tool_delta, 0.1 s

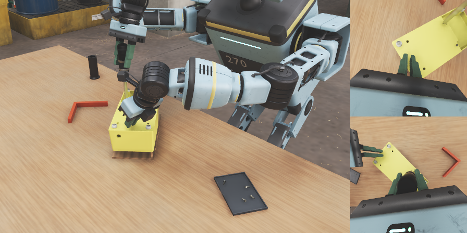R -165 399 1014, -20 94 -28, -81 0 58, 32. L -129 523 858, -39 83 40, 71 0 70, 8. Base. Camera 656, 0 51 86, 100 0 0

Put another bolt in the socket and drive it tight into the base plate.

R498500504500500500468 L497500504500500500501 B500500500
